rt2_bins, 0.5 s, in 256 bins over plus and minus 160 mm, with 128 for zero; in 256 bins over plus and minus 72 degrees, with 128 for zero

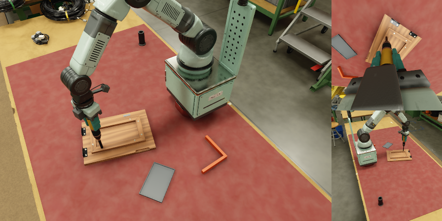R 502 19 955, 0 0 -100, 40 -92 0, 32. Camera 552 655 1690, -33 -57 -76, -86 51 -1

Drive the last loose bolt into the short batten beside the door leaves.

0 145 116 143 128 128 124 255
